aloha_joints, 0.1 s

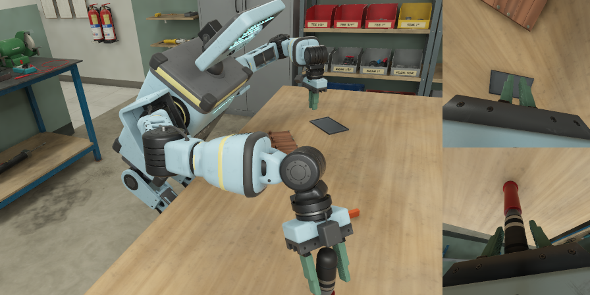R joints 148 53 -111 57 -95 75 -137, 673 -580 151, 33 -28 -90, 64 77 0, 54. L joints 151 70 -104 123 103 -94 -82, 429 329 107, 0 0 -100, -71 70 0, 13. Torso joints 259. Base. Camera 734 -1055 674, -42 78 -47, 90 44 -7
[2.635, 1.223, -1.808, 2.150, 1.790, -1.632, -1.436, 0.12, 2.580, 0.932, -1.933, 0.999, -1.661, 1.315, -2.383, 0.49, 0.259, 0.000, 0.000, 0.000]

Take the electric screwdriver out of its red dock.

[2.635, 1.223, -1.808, 2.150, 1.790, -1.632, -1.436, 0.12, 2.579, 0.932, -1.933, 0.998, -1.661, 1.315, -2.383, 0.13, 0.259, 0.000, 0.000, 0.000]
